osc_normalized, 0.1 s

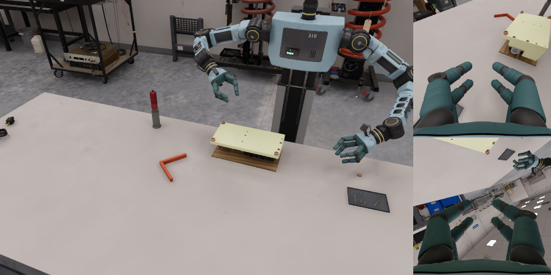R 483 -233 319, 52 74 -42, -59 67 45, 35, tips 18 -26 131, 19 25 131, -19 25 131, -19 -25 131. L 498 244 143, 44 -76 -47, -86 -50 0, 33, tips 18 25 131, 19 -25 131, -19 -25 131, -19 25 131. Base. Camera 1591 69 929, -76 -28 -59, -35 94 0

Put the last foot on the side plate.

[0.000, 0.000, 0.000, 0.000, 0.000, 0.000, 0.38, 0.000, 0.000, 0.000, 0.000, 0.000, 0.000, 0.000, 0.000, 0.000, 0.000, 0.000, 0.000, -0.065, 0.110, -0.056, 0.000, 0.000, 0.000, 0.41, 0.000, 0.000, 0.000, 0.000, 0.000, 0.000, 0.000, 0.000, 0.000, 0.000, 0.000, 0.000, 0.000, 0.000, 0.000]
